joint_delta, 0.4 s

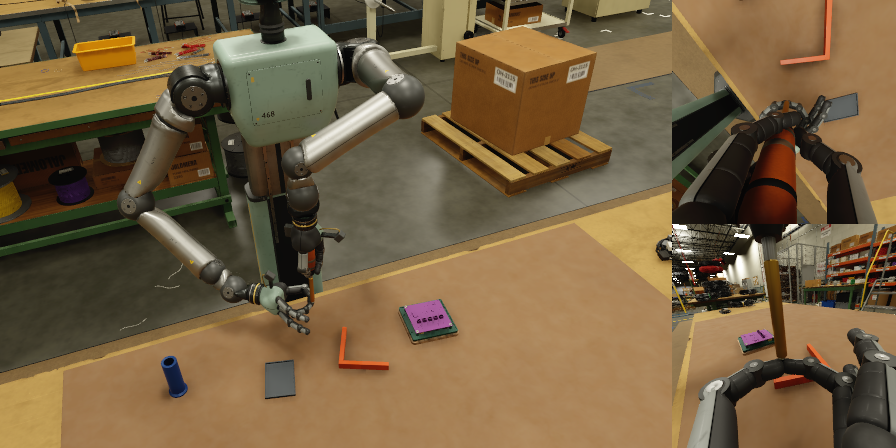R joints 1 42 -58 89 10 32 117, 432 -60 122, 57 82 -3, 82 -57 -1, 0, tips 0 -8 128, 23 78 145, 0 5 130, -23 78 145. L joints 98 -1 -111 94 -69 10 -31, 434 -60 256, -7 2 -100, 81 -58 -7, 22, tips 0 18 145, 23 8 142, 0 -22 147, -23 7 142. Torso joints 875. Base. Camera 1501 -323 1190, -77 25 -59, 34 94 -5

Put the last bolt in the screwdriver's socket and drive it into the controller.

Rt500507494m500491494r500500500 L500501500504500498502485t500480491i500499500m500530487r500500499 B500500500
